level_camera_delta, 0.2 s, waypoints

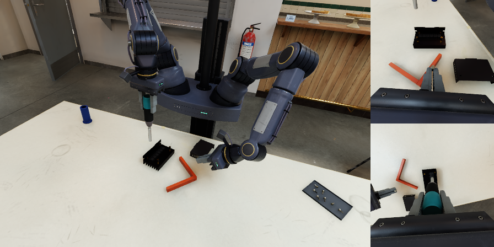R -110 380 631, 0 100 0, -87 0 50, 34. L 95 578 580, -70 60 38, 52 7 85, 3. Base. Camera 1420, 3 57 82, 100 -6 0

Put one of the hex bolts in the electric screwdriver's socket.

R520500496500500500490 L452497513513498506497 B500500500
